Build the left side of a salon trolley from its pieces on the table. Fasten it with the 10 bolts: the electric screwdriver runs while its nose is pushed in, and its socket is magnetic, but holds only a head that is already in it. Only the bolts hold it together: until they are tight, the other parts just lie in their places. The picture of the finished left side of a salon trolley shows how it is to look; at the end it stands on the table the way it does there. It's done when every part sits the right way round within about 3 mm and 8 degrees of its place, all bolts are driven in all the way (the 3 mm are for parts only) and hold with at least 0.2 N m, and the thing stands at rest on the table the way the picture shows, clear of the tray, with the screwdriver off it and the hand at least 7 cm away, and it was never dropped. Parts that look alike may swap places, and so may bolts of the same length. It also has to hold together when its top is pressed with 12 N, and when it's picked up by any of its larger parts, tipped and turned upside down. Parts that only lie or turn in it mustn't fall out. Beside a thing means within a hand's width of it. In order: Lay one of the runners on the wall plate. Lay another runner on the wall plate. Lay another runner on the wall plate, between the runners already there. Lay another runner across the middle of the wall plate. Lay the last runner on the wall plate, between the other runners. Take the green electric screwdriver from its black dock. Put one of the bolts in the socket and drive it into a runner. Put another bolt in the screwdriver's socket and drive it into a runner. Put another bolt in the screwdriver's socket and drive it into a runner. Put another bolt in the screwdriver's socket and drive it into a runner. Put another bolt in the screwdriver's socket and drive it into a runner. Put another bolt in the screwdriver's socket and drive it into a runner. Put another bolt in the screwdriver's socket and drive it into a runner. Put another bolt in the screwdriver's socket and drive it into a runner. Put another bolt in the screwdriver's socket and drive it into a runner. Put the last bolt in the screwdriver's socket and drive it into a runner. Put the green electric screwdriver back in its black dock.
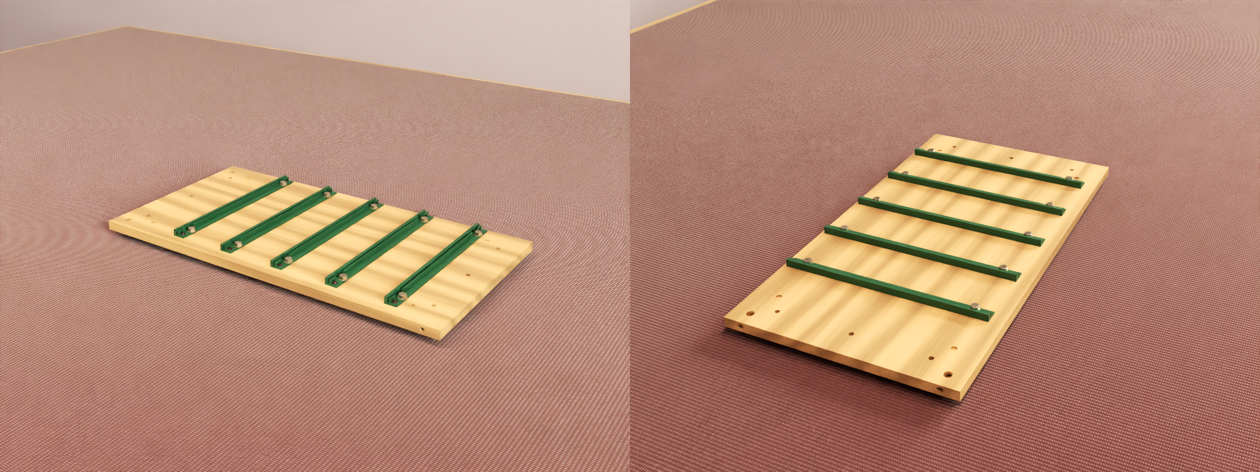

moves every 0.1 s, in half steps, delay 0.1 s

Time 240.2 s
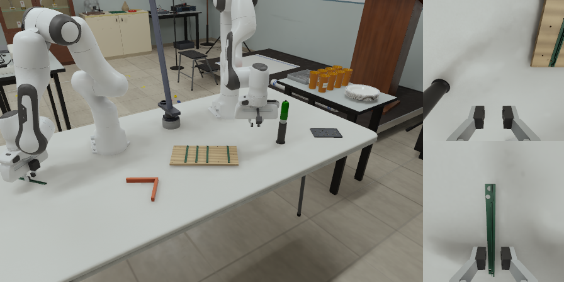C530 R314695511499600499528501596018e361548535 L554670581500600499400500500022e530536657

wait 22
R500502500
R500506500
R500510500
R500510500
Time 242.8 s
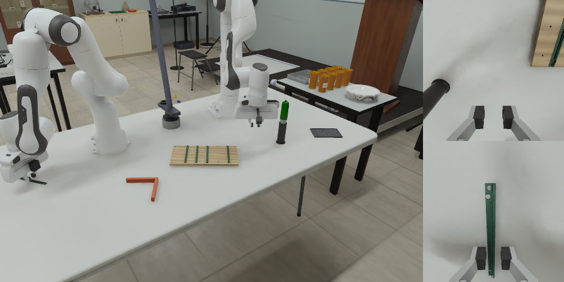C530 R314696511499600500528501596018e361548535 L554670581500600499400500500022e530536657

R499508498
R499506498500500500495
hold
R500500503500500500496
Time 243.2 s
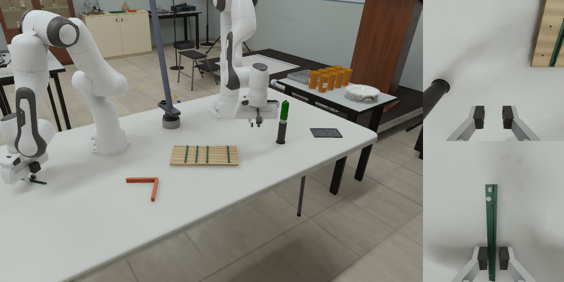C530 R314698511499600500528500596013e360549533 L554670581500600499400500500022e530536658

hold
R500500500500500500497
hold
R500500500500500500497
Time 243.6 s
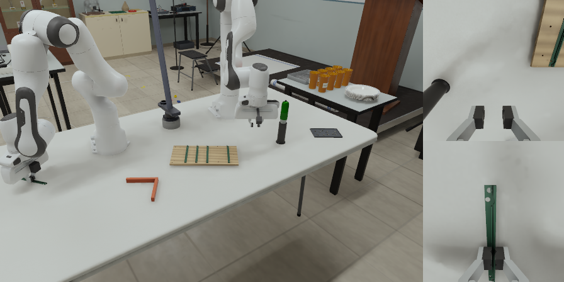C530 R314698511499600500528501596004e359549533 L554670581500600499400500500022e530536658

hold
hold
R500500500500500500504
hold
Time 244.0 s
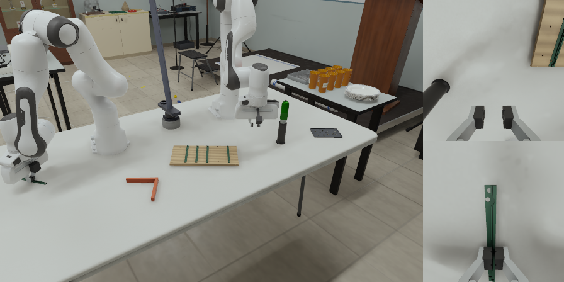C530 R314698511499600500528501596003e359549533 L554670581500600499400500500022e530536657

hold
hold
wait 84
R501482502
R504458502
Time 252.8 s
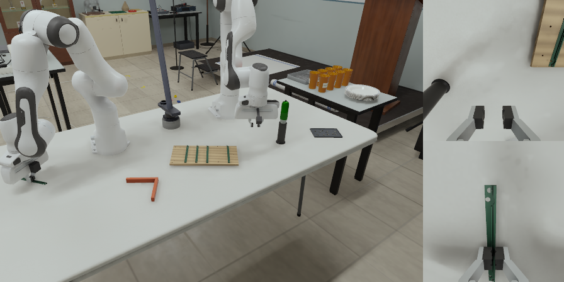C530 R314697511500600500528500596004e359549533 L554670581500600499400500500022e530536658

R524442488500492500500
R550442472500482500500
R569458448500476500500
R576480429500476500500
